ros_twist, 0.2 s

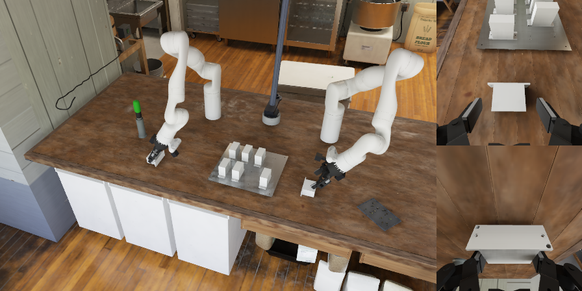R 530 -455 36, 0 -50 -87, 100 0 0, 65. L 480 319 75, 0 -60 -80, -100 0 0, 85. Camera 1689 368 1190, -72 -30 -62, -36 93 -3

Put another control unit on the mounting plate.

right_twist: {linear: {x: 0.000, y: 0.000, z: -0.017}, angular: {x: 0.00, y: 0.00, z: 0.00}}
right_gripper: {position: 0.056}
left_twist: {linear: {x: -0.002, y: -0.005, z: -0.035}, angular: {x: 0.00, y: 0.00, z: 0.00}}
left_gripper: {position: 0.085}
